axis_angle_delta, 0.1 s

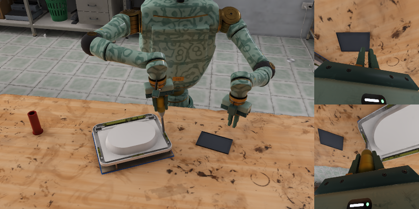R 501 -113 199, -3 10 -99, 8 -99 -10, 33. L 532 189 122, 0 0 -100, 64 77 0, 11. Base. Camera 1461 -178 937, -80 4 -60, 5 100 0

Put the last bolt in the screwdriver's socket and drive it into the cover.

right position: -0.1 0.6 0.0; rotation: -0.95 -0.31 -0.01 2.2; gripper: 0.0
left position: 0.0 0.0 0.0
base: 0.0 0.0 0.0
